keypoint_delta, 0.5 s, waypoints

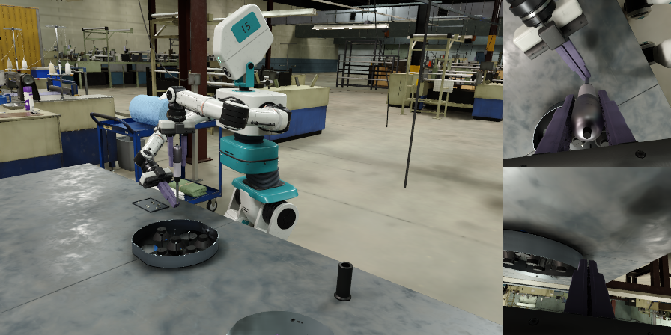R -286 574 1509, 61 55 -56, 68 0 73, 2. L -272 406 1500, -2 100 0, 91 2 42, 36. Base. Camera 1409, 1 27 96, 100 -3 0

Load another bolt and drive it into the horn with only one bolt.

R499499500504499503498499496 L499501501469500487536501512 B500500500
